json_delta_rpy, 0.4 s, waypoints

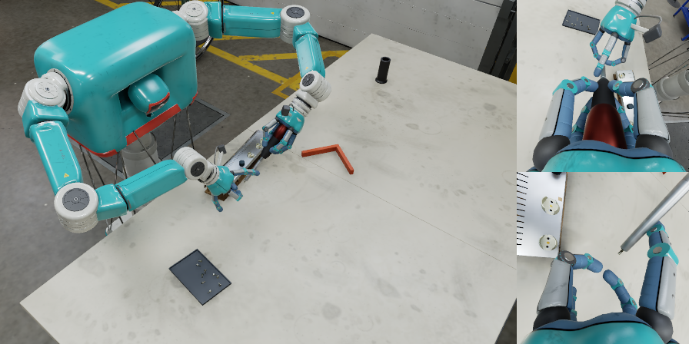R 458 -4 80, 24 56 -79, 91 -40 -1, 6, tips 0 -10 110, 76 0 122, 0 10 110, -76 0 122. L 483 113 182, -15 -76 -64, -59 -45 67, 22, tips 0 19 121, 18 0 120, 0 -17 120, -18 0 121. Base. Camera 1098 -713 1091, -45 56 -70, 78 63 0

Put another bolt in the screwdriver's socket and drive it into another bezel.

{"right": {"position": {"x": -0.4, "y": -15.2, "z": 2.6}, "rotation": {"roll": -1.5, "pitch": -0.5, "yaw": 1.0}, "thumb": {"thumb_x": 0.0, "thumb_y": 0.2, "thumb_z": 0.1}, "index": {"index_x": -0.2, "index_y": 0.0, "index_z": -0.3}, "middle": {"middle_x": 0.0, "middle_y": 0.0, "middle_z": -0.1}, "ring": {"ring_x": -0.1, "ring_y": 0.0, "ring_z": -0.1}}, "left": {"position": {"x": -2.8, "y": 11.6, "z": 9.4}, "rotation": {"roll": 1.3, "pitch": -1.5, "yaw": -1.0}, "grip": 0.06, "thumb": {"thumb_x": 0.0, "thumb_y": -19.8, "thumb_z": -12.7}, "index": {"index_x": -29.0, "index_y": 4.0, "index_z": -20.0}, "middle": {"middle_x": 1.0, "middle_y": 28.1, "middle_z": -19.3}, "ring": {"ring_x": 29.0, "ring_y": 5.0, "ring_z": -19.0}}, "base": {"forward": -0.2, "left": 0.0, "turn_left": 0.0}}
